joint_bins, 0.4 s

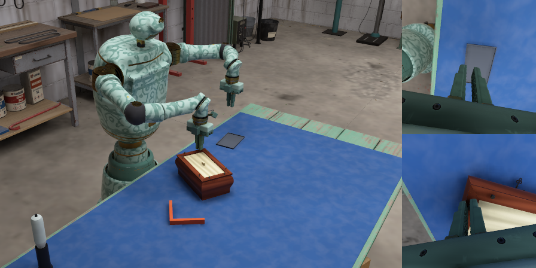R joints 93 28 -88 96 117 -108 12, 511 -106 115, 0 0 -100, 100 0 0, 6. L joints 95 60 -82 118 128 -115 6, 447 272 173, 0 0 -100, 100 0 0, 11. Torso joints 258. Base. Camera 1489 -1600 1087, -49 75 -45, 83 55 2

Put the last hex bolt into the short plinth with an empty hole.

127 128 128 128 126 129 127 1 128 128 128 128 128 128 128 25 128 128 128 128
